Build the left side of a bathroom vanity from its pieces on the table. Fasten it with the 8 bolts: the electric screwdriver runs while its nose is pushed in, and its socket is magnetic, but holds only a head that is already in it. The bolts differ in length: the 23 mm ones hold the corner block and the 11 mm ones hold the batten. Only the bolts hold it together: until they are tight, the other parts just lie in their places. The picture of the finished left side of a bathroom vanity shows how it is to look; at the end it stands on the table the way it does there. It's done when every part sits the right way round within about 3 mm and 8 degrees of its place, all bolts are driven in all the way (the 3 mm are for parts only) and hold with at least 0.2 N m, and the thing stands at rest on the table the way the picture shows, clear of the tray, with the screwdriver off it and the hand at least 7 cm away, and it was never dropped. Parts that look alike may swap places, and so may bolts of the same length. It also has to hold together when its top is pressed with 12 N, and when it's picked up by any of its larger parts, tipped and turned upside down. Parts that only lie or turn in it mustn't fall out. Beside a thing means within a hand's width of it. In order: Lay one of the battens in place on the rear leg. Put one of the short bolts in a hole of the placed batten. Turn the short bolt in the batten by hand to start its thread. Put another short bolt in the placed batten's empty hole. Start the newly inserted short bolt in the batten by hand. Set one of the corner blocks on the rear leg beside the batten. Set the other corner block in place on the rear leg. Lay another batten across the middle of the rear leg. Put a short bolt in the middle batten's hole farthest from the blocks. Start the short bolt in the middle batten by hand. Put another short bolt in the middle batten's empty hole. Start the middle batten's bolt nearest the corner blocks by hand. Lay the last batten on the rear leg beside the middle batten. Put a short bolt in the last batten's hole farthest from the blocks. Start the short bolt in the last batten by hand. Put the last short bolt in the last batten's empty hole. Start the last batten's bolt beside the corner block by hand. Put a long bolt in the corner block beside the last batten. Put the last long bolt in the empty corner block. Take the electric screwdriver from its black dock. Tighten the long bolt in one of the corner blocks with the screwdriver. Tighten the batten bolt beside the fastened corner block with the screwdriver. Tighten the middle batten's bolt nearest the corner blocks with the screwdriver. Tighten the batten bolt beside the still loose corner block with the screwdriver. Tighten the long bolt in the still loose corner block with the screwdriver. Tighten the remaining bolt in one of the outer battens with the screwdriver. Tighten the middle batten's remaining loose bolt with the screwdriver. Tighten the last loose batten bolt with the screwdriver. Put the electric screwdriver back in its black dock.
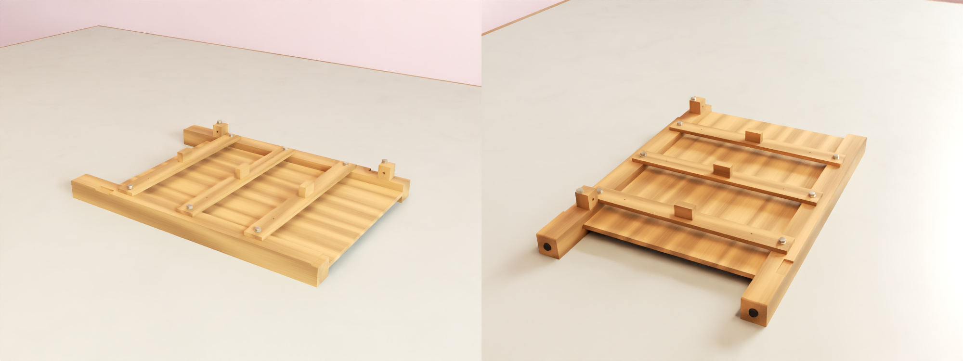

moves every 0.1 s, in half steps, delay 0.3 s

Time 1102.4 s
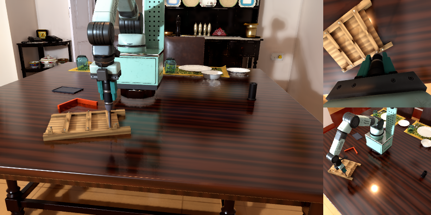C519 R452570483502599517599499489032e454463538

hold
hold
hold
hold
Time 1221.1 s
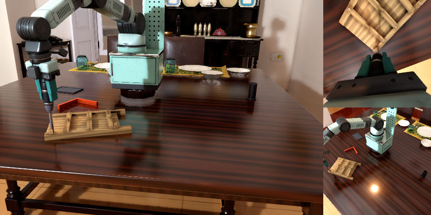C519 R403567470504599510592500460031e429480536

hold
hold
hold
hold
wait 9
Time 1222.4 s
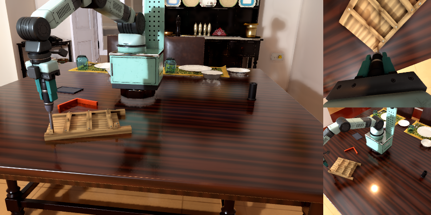C519 R403567470504599510592500460031e429480536

hold
hold
hold
hold
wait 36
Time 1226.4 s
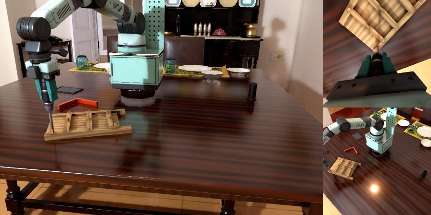C519 R403567470504599510592500460031e429480536

hold
hold
hold
hold
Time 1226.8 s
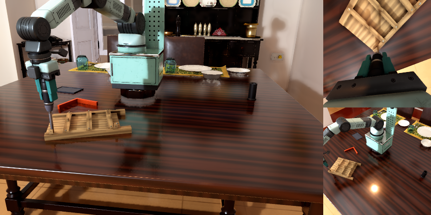C519 R403567470504599510592500460031e429480536

hold
hold
hold
hold
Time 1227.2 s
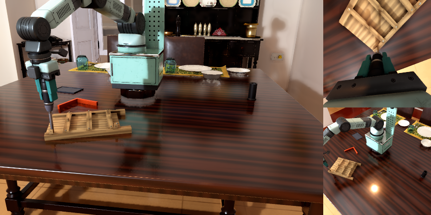C519 R403567470504599510592500460031e429480536

hold
hold
hold
hold
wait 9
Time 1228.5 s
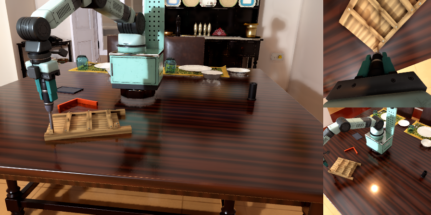C519 R403567470504599510592500460031e429480536

hold
hold
hold
hold
hold
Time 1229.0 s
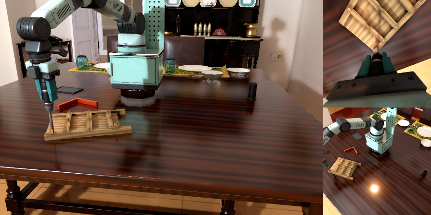C519 R403567470504599510592500460031e429480536

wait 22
R501506503
R499500502499500497500
R489502505496500488500
R481506511492500480500
R474508514489500473500
R473510516488500471500
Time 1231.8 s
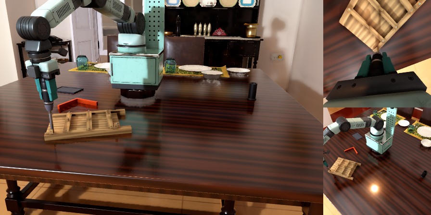C519 R403566471506599509592499460031e427480536

R473514516488500471500
R474514514489500473500
R478512512491500477500
R486506507494500487500
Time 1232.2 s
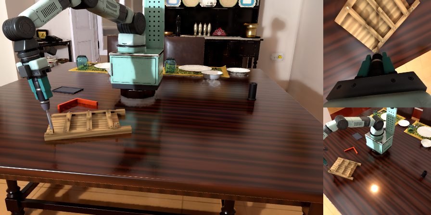C519 R397567473526597500589476461031e414482542

R494500506499500494500
R499492504
R503472507502500504500
R508454517506502506500
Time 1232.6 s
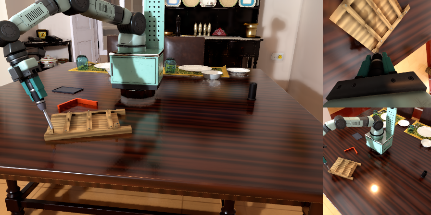C519 R393568475540591494584461463031e407486545

R513452545509506516500
R519460575512510522500
R517474593512510522500
R516488602511510519500
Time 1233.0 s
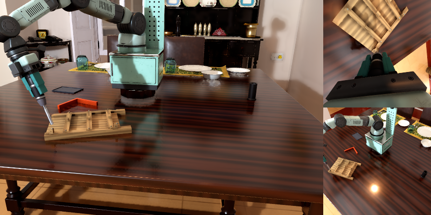C519 R394562478536593496585465461031e411474548

R516500602512508518500
R515508599512508518500
R515516589512510518500
R515524578511510517500
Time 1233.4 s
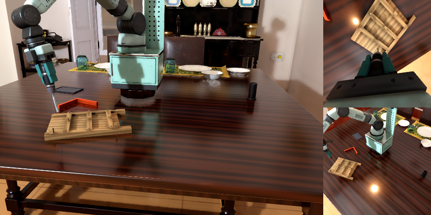C519 R398558501519598502586485452031e420452557

R510532550507506512500
R506534523504504508500
R503522507
hold
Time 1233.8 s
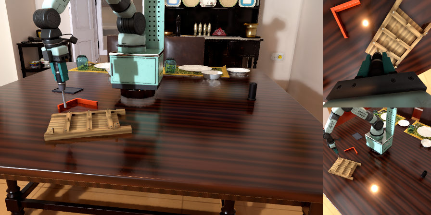C519 R401562516508599508584497446031e426445559

hold
hold
R500498500
hold
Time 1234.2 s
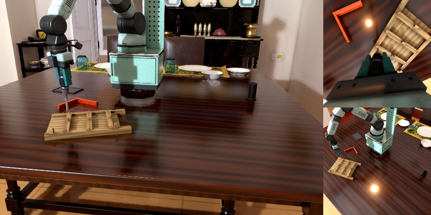C519 R401566518506599509584500445031e427447558

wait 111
R502498501
R504500505
R504502508
R504502508
R504500505
R502500501
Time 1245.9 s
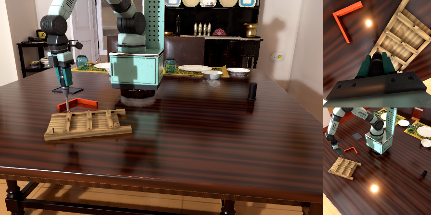C519 R402567519506599509584500445031e427446558

R500500500
R500502500
hold
R500500500
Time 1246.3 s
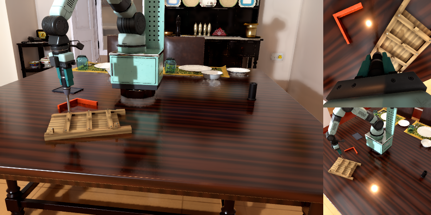C519 R402567519506599509584500445031e427446558

R500500500
R500502500
hold
R500500500
hold
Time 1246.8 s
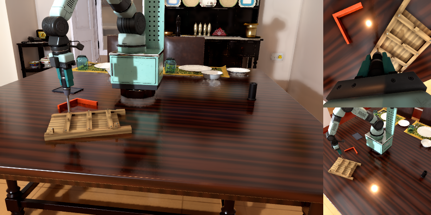C519 R402568519506599509584500445031e427447558

R500502500
hold
hold
hold
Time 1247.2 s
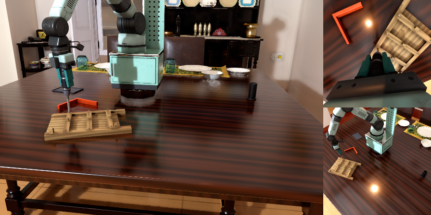C519 R402568519506599509584500445031e427447558

R500498500
hold
hold
hold
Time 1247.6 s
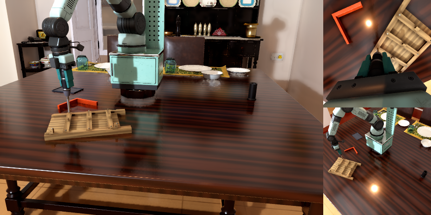C519 R402568519506599509584500445031e427447558

hold
hold
hold
hold
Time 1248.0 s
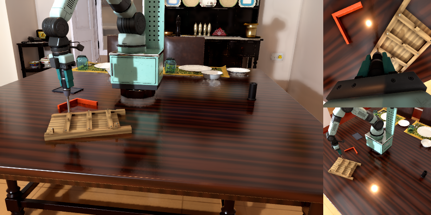C519 R402568519506599509584500445031e427447558

hold
hold
hold
hold
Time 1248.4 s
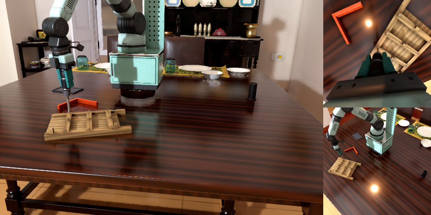C519 R402568519506599509584500445031e427447558

hold
hold
hold
hold
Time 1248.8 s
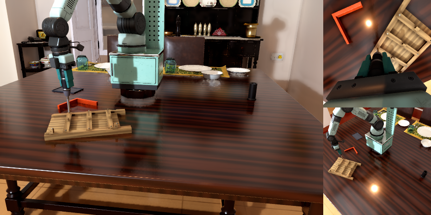C519 R402568519506599509584500445031e427447558

hold
hold
hold
hold
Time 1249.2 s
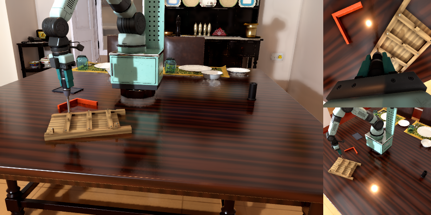C519 R402568519506599509584500445031e427447558

hold
hold
hold
hold
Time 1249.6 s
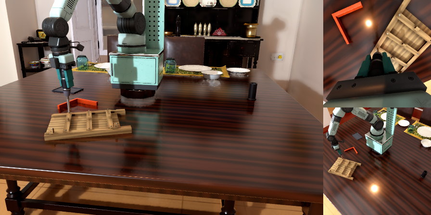C519 R402568519506599509584500445031e427447558

hold
hold
hold
hold
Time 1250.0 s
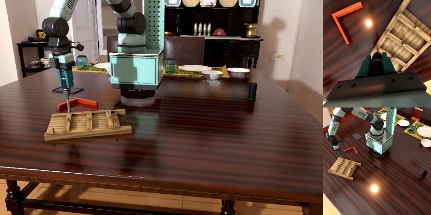C519 R402568519506599509584500445031e427447558

hold
hold
hold
hold
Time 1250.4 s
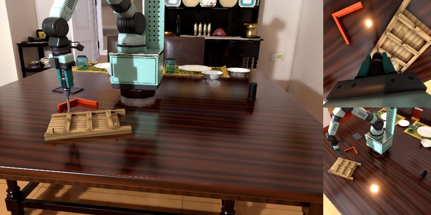C519 R402568519506599509584500445031e427447558

hold
hold
hold
hold
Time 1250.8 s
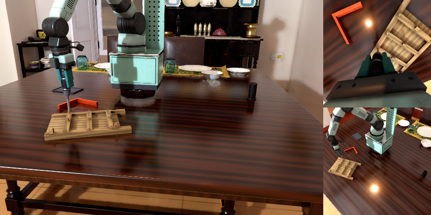C519 R402568519506599509584500445031e427447558

hold
hold
hold
hold
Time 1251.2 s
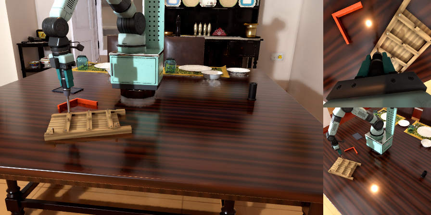C519 R402568519506599509584500445031e427447558

hold
hold
hold
hold
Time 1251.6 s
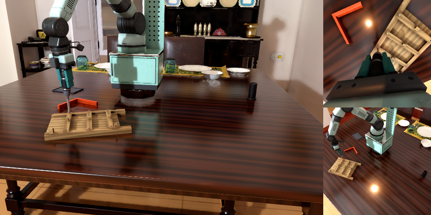C519 R402568519506599509584500445031e427447558

hold
hold
hold
hold
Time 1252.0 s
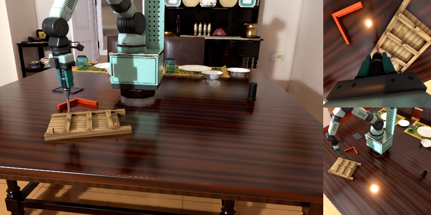C519 R402568519506599509584500445031e427447558

hold
hold
hold
R500502500
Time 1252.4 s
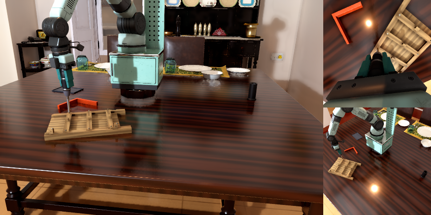C519 R402568519506599509584500445031e427447558

R500508500
R500512500
R500512500
R500510500
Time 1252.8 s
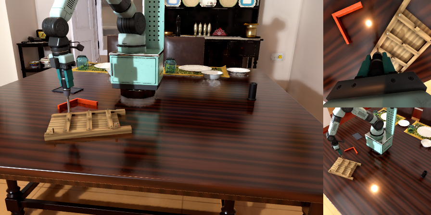C519 R402568519506599509584500445031e427447558

hold
R502510501
hold
R500508500
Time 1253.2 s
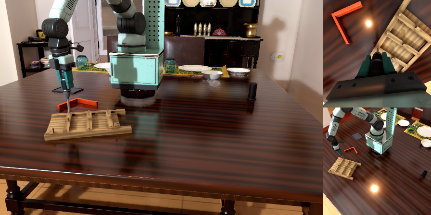C519 R402569519506599509584500445031e426448557

hold
hold
hold
hold
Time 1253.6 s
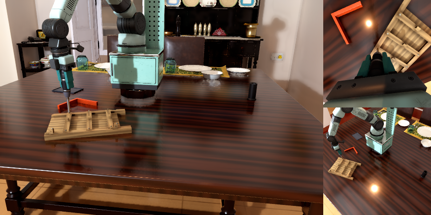C519 R402569519506599509584500445031e426448557

hold
R502508501
hold
hold
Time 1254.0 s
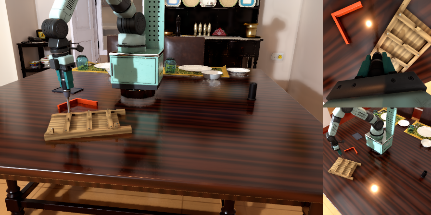C519 R402569519506599509584500445031e426448557

R500508500
hold
hold
hold
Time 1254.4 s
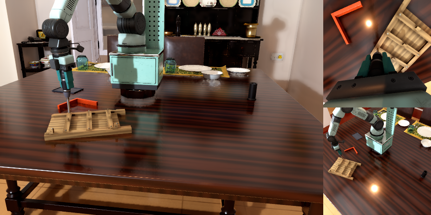C519 R402570519506599509584500445031e426448557

hold
R502508501
hold
R500508500
